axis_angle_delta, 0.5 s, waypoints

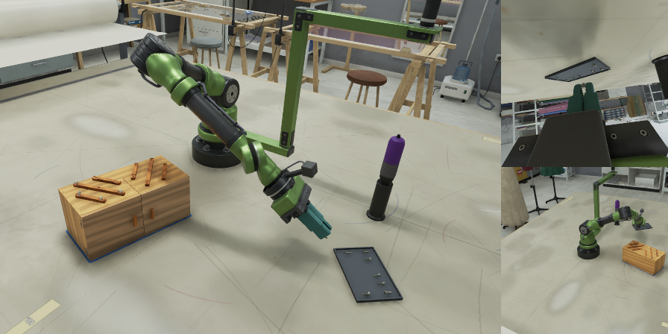R 241 442 831, -17 76 -63, -97 -22 0, 6. Camera 879 607 1348, -75 -42 -51, -52 85 6

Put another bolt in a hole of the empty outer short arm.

position: 4.7 -15.6 6.2; rotation: -0.89 -0.07 -0.45 34.9; gripper: 0.0
